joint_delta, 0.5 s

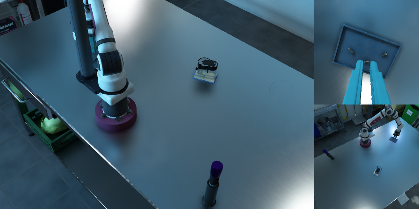R joints -64 46 96 -11 44 105, 187 391 34, 0 0 -100, 78 62 1, 12. Camera -563 -808 1102, 48 49 -73, 72 -70 1

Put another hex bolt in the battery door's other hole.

R499486507500507182499
